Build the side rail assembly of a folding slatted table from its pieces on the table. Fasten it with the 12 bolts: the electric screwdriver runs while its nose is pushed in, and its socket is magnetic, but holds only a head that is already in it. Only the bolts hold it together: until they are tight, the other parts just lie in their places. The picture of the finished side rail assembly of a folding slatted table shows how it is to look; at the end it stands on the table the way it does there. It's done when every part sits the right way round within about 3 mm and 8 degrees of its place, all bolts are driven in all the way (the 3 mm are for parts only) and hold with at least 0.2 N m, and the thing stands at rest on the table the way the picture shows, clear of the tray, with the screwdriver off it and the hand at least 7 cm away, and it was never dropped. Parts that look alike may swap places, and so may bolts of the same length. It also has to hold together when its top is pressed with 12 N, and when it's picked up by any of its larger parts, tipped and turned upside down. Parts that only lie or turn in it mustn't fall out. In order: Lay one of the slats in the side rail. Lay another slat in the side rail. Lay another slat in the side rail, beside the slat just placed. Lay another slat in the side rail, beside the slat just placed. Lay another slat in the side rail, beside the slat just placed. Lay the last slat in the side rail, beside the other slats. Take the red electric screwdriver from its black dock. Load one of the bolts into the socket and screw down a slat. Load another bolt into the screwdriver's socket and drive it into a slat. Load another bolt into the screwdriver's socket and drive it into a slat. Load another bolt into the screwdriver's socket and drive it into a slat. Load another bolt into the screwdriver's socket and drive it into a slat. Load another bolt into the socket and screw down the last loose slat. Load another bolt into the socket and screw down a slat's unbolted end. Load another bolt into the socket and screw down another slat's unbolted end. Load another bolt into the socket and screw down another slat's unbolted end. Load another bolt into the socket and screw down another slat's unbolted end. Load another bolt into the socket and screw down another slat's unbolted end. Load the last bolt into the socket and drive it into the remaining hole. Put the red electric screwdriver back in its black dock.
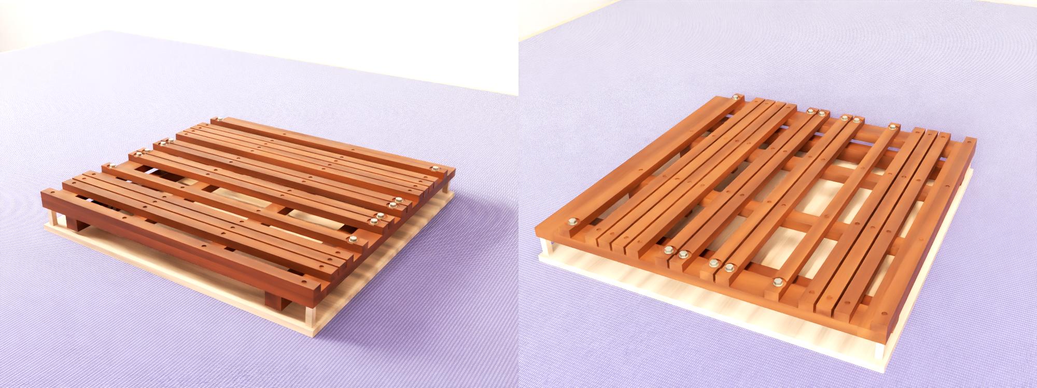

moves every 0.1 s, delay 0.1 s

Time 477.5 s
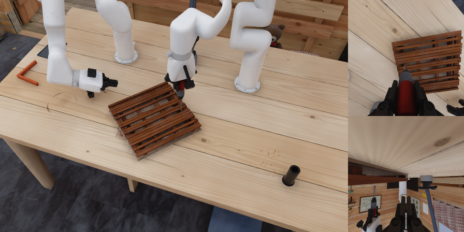C552 R430765504592536515484500599002e395659557 L506731465500600498406500465032e584647536

L456491523500507501500
L454491524500506500500
L454491524500506500500
L455492524500506501500
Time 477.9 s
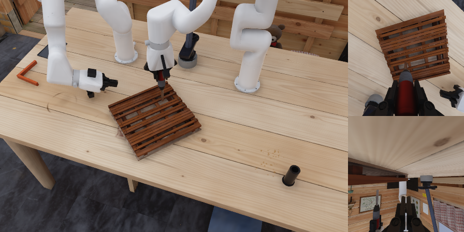C552 R430765504592536515484500599002e395659557 L484726476500600498403500476032e580645524

L454492525500506501500
L456492525500507501500
L456492526500507500500
L456492527500506500500
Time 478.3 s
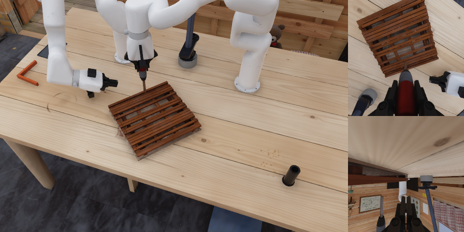C552 R430765504592536515484500599002e395659557 L465723487499600498401499485032e573649503

L454492527500506501500
L454492526500506501500
L456491524500506501500
L463493521500506500500
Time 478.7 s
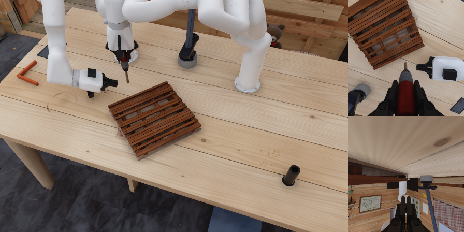C552 R430765504592536515484500599002e395659557 L445720498499600499400499494032e555659494

L472494516500504501500
L482497511500503501500
L490497505
R500500499
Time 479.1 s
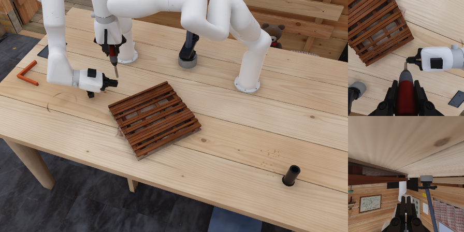C552 R430765504592536515484500599002e395659557 L435719504498600499400498500032e541668498

hold
R500500500
hold
hold
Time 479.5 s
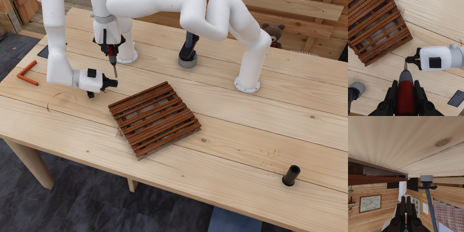C552 R430765504592536515484500599002e395659557 L434718504498600499400498500032e541669498

L500499500
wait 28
L500503500
L500507501
L500511501499500500500
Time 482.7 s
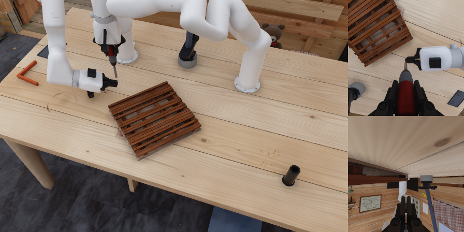C552 R430765504592536515484500599002e395659557 L434719504498600499400498500032e541669498

L500511501
L500508501
L500504500
L500502499
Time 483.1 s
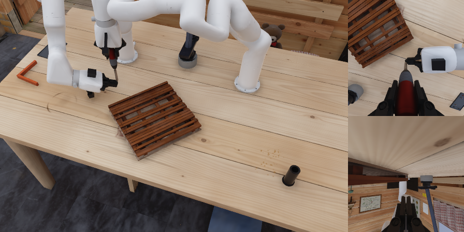C552 R430765504592536515484500599002e395659557 L434724505498600498400498500032e541669497

L500503499
L500502499
L500502500
L501502500
hold
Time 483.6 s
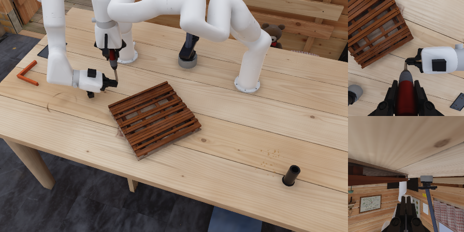C552 R430766504592536515484500599002e395659557 L434725505498600498400498500032e542669497

hold
L500502500
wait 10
L500501500
L500499500
L500497500
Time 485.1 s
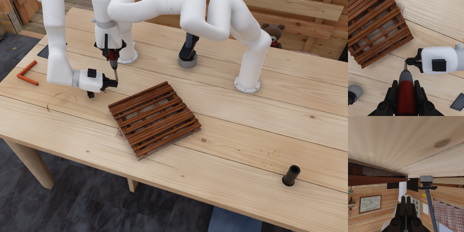C552 R430766504592536515484500599002e395659557 L434725505498600498400498500032e542668497

L501497500
L501497500500500501500
L501498500
L501500500
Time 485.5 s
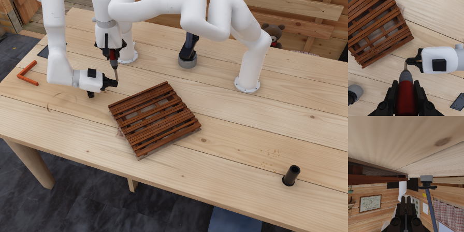C552 R430765504592536515484500599002e395659557 L435724504498600498400498500032e542668497

L500501501
L500501500
L500502500
L500503500
hold
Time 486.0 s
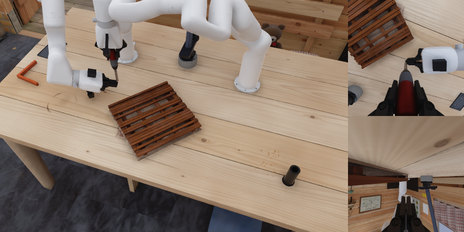C552 R430766504592536515484500599002e395659557 L435725505497600498400497500032e543668497

hold
hold
L500502499
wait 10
L500500500
L500498499
L500497499
L499497499
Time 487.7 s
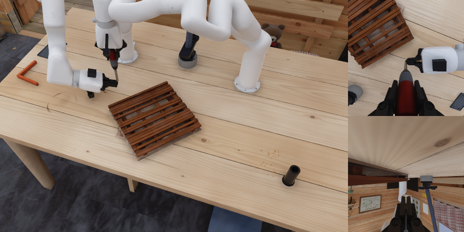C552 R431765504592536515484500599002e395659557 L435725504498600498400498500032e542668497

L499497499501500500500
L500499500
L500502500e500502495
L500502501
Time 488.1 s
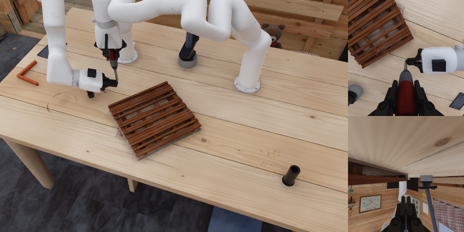C552 R430765504592536515484500599002e395659557 L435724504498600499400498500032e542668497

L500502500
L500502500
hold
hold
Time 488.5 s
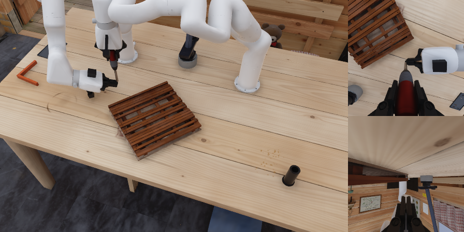C552 R430765504592536515484500599002e395659557 L434725504497600499400497500032e542669495

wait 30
R500500500500500500514
R500500500500500500506
R500499500
hold
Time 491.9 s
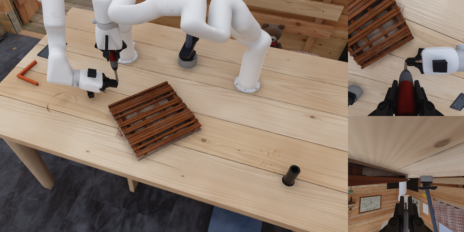C552 R430766504592536515484500599012e395659557 L435726504498600499400498500032e542669495

R499500500 L500496500
R494499499 L500491499
R488498499 L500485498
R480497502501501502500 L502483493
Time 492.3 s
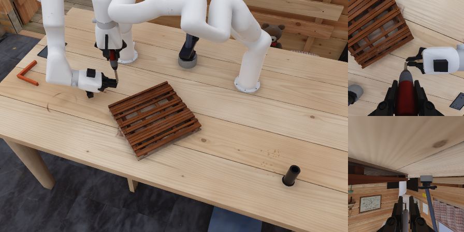C552 R429765504592536515484500599012e395659557 L435724504497600499400497500032e542668496

R473497507502501505497 L504485486
R462497511503501508507 L507487474
R453497517504501511500 L510488466
R448497520504502512500 L512490461
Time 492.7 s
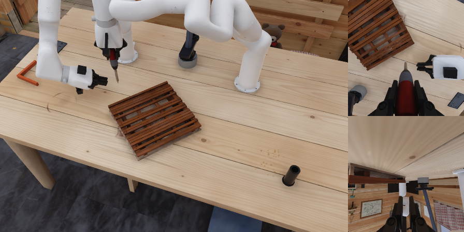C552 R415764507589544515486496599010e396658559 L437718496497600499400497500032e544667495

R450498521504502513500 L512494461
R451499521504502513500 L513496459
R451499521504502514500 L513496457
R450499524505503515500 L514500454
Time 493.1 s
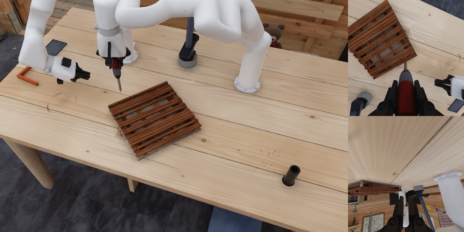C552 R393763516579559514491488599009e399655563 L442715479497600499400497500032e548666491

R453499526505503515500 L514503454500500499500e507504485
R454499530504503515500 L514505451
R457501532503504515500 L514507451
R460502532503504515500 L514510452
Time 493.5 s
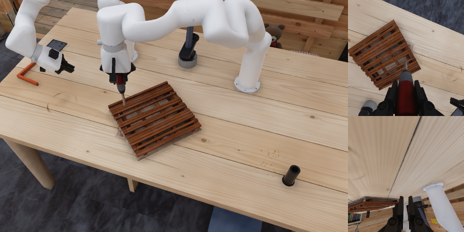C552 R373763528565574514500481598009e403653566 L448717458498600499400498500032e552667485

R463502532503504515500 L515512453
R465503533503504515500 L516515453
R467505534503505515500 L516517453
R470506537503505516500 L515520454
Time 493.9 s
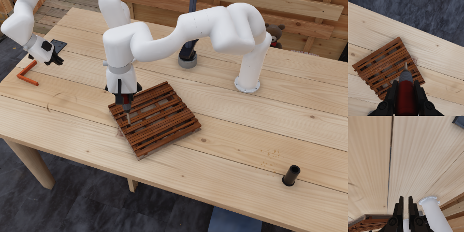C552 R356764543549586514511478597009e407650569 L455723438498600499400498500032e554669479

R475506537502505516500 L512519459
R478507537501505515500 L508514471499500500500
R480509539501505515500 L506510480e500509491
R482509541501505516500 L503505490
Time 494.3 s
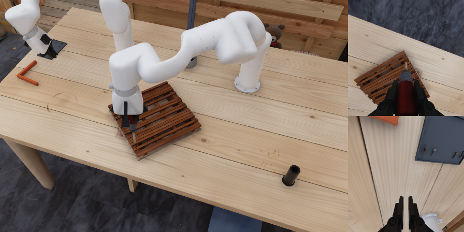C552 R345766559529595513524480595009e412648572 L460731422499600498400499500032e555674473

R486509542501505516500 L501502496
R488509544500506516500 L499499500500500500500
R492511545500506516500
R496512546499506516500
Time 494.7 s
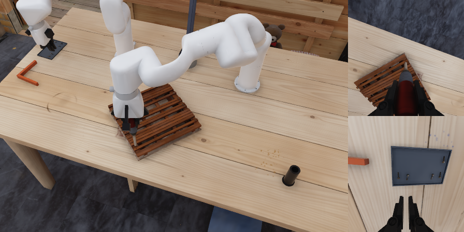C552 R339770577509599512536486592009e417647575 L460732420499600498400499500032e555676472

R499513546499506515500
R500512543499505514500
R502511538499504513500
R502508527499503510500
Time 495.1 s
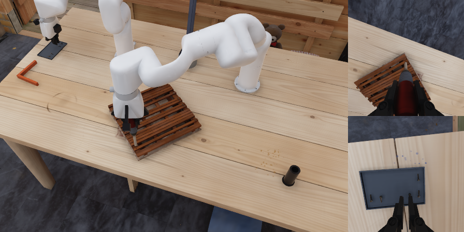C552 R338775596489599511545495589009e420646578 L461732420499600498400499500032e555676472

R503507520499503506500
R502504509500501503500
hold
hold
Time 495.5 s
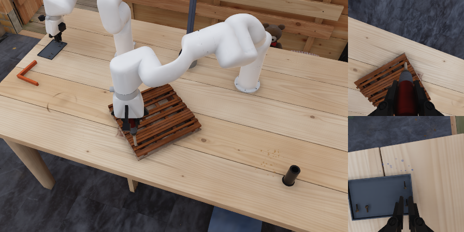C552 R338777603481598510548500588009e419647580 L461732420499600498400499500032e555676472

R500501500
hold
hold
R500499500
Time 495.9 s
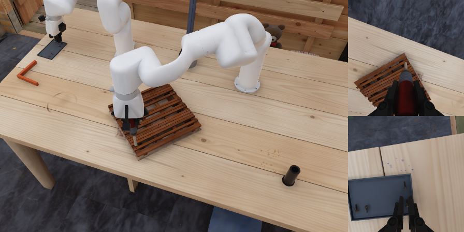C552 R339777603481598511548500588009e418647580 L461732420499600498400499500032e555676472

hold
hold
hold
hold
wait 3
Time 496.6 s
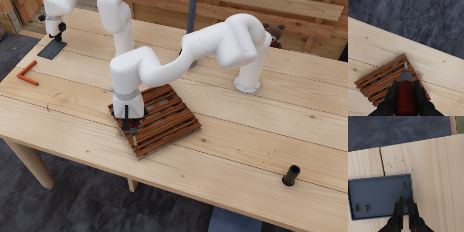C552 R339777603481598511548500588009e419647580 L461732420499600498400499500032e555676472

hold
hold
hold
hold
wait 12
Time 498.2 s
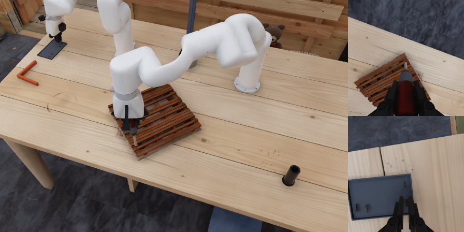C552 R339777603481598511548500588009e419647580 L461732420499600498400499500032e555676472

hold
hold
hold
hold
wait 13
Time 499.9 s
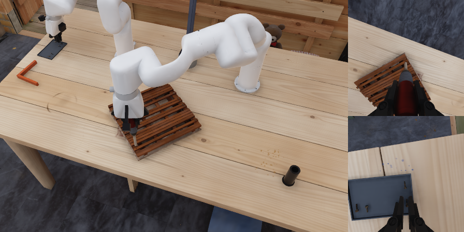C552 R339777603481598511548500588009e419647580 L461732420499600498400499500032e555676472

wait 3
R500501500
R500504500500498500500 L500502500
R500507500500497500500 L500504501
R500508500501497500500 L500505500
R501508499501497500500 L500503500
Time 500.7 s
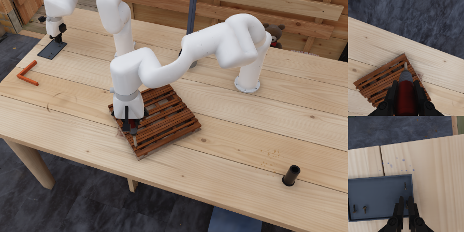C552 R338779603481598510545500589009e417647580 L460733421499600498400499500032e555676472

R500506500 L500503500
R500504501 L500503500
R500502501 L500502500
R501501501500500500491 L500502500
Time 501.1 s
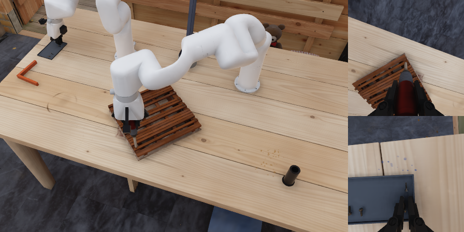C552 R338781603481598510543499590008e414648581 L460735420499600498400499500032e555676471

hold
L500500500
R500501500
hold
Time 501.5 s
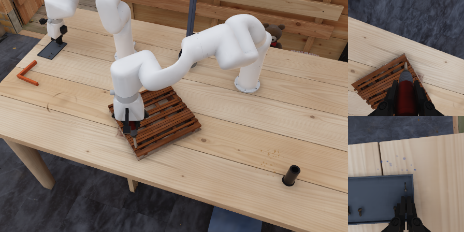C552 R339781603481598510543499590003e414648581 L460736420499600498400499500032e556676471

hold
hold
hold
hold
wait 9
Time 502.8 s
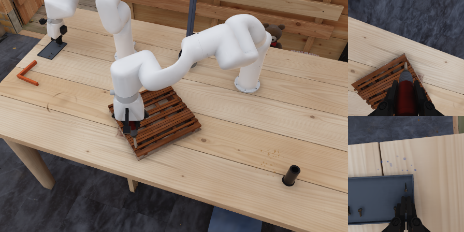C552 R339781603481598510543499590002e414648581 L460736420499600498400499500032e556676471

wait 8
L500501500
L500503500
L500504500
L500503500
L500503500
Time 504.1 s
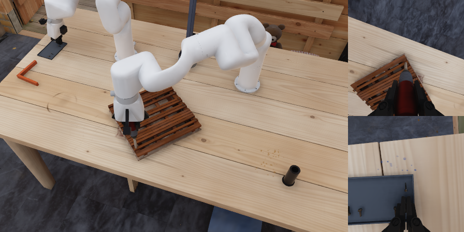C552 R339781603481598510543499590002e414648581 L460737420499600498400499500032e556676471

L500503500
L500505500
L500506500
hold
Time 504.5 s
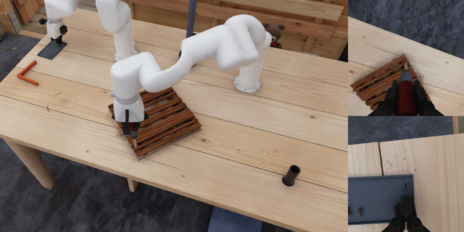C552 R339781603481598510543499590002e414648581 L460737420499600498400499500032e556676471

hold
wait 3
L500506500e497492509
hold
R500500500 L500505501
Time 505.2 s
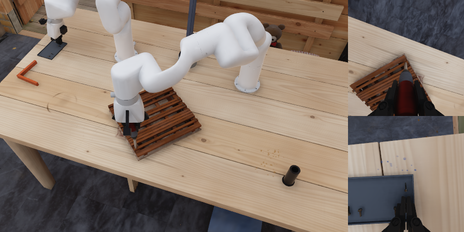C552 R339781603481598510543499590002e414648581 L460738420499600499400499500032e555675472

R500496500
R500490499 L501506500
R499486496500500499500
R499485490500499497500
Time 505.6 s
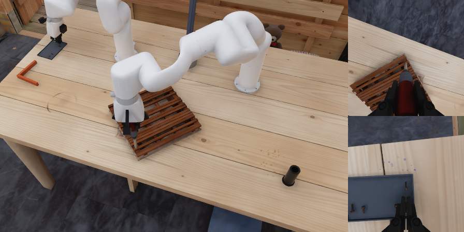C552 R339779603481598510543499590002e416647581 L460738420499600498400499500032e554675473

R498486479501497493500 L500506500
R497488468501496490500
R499490460501496488500
R501489455501495486500
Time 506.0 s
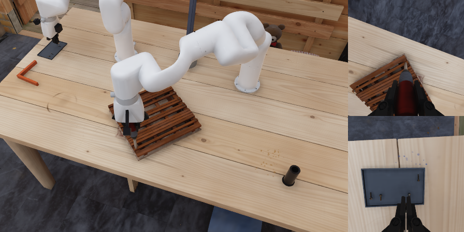C552 R338773593491599511539494592002e421646578 L460738420499600498400499500032e554675473

R504489453501495485500 L501507500
R507490453501495484500
R511492454500495484500
R513491454500494485500 L500506500
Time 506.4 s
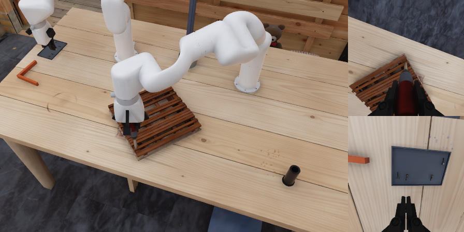C552 R340769573511599512530485594002e419646575 L460738420499600498400499500032e555674473

R516493458500495485500
R519493459499495484500 L500507500
R522495460499495484500e483505497
R524495461499495485500
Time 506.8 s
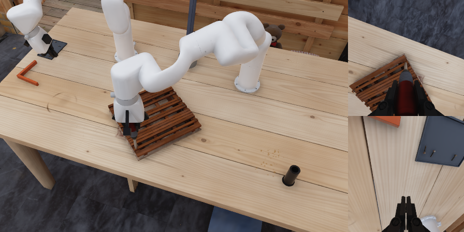C552 R348765555531594514518480596002e415648571 L460738420499600498400499500032e554675473

R527496462498495484500
R529497464498496484500
R533497466498496484500 L500507500
R536497465497496485500
